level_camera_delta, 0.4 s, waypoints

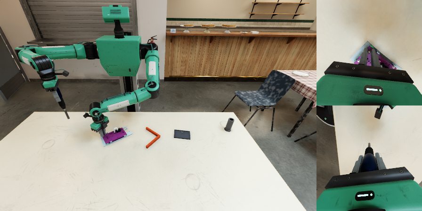R -585 451 733, 3 100 1, 37 0 -93, 37. L -366 718 701, 1 100 0, 43 -1 90, 12. Base. Camera 1510, 1 56 83, 100 -1 0

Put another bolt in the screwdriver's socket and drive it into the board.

R500499500500500500463 L506486496497500496503 B500500500
